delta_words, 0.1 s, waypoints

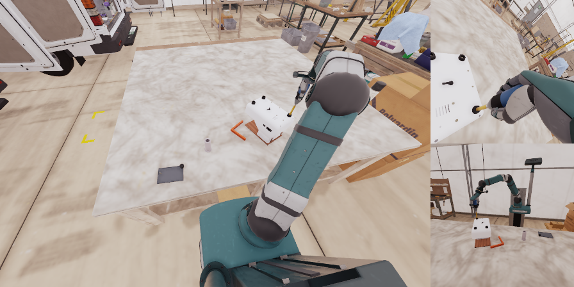R 445 461 647, 2 100 -10, 39 8 92, 28, tips 15 26 124, 23 69 126, 6 69 124. Base. Camera 788, 0 80 59, 100 0 0

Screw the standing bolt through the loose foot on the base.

R up 1 away 2 tipaway 0 close 15t503529489i499486496m500486495 B500500499
